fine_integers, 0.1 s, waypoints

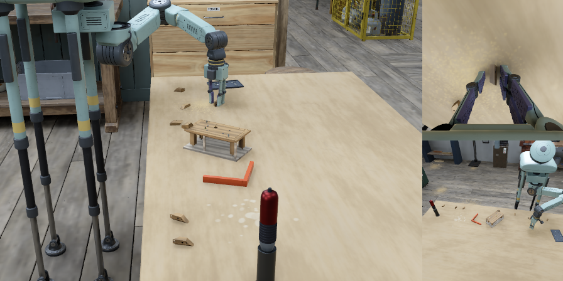R 616 16 24, 0 0 -100, 81 -58 0, 30. Base. Camera 429 -2030 760, 7 91 -41, 100 -8 0
61624,1616,2366,-27918,-14368,-12,2984,0,0,0

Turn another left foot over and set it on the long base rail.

61971,1372,2966,-27963,-14245,-5,2985,12,34,-1
